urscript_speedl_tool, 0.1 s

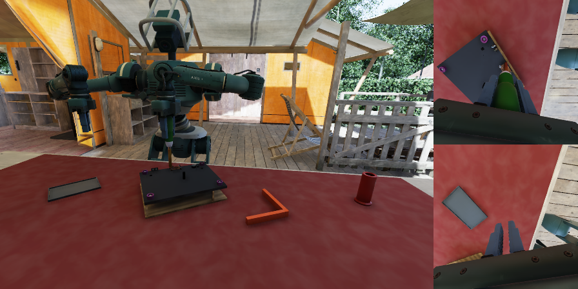R -519 187 783, 1 100 0, -23 1 97, 12. L -173 182 705, 1 100 -1, 36 0 93, 34. Base. Camera 370, 1 30 95, 100 -2 0

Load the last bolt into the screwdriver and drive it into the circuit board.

speedl(in_tool([0.000, 0.000, 0.000, 0.00, 0.00, 0.00]), a=5) # right
rq_move(228) # right
speedl(in_tool([0.000, 0.000, 0.000, 0.00, 0.00, 0.00]), a=5) # left
rq_move(255) # left
set_base([0.000, 0.000, 0.00])
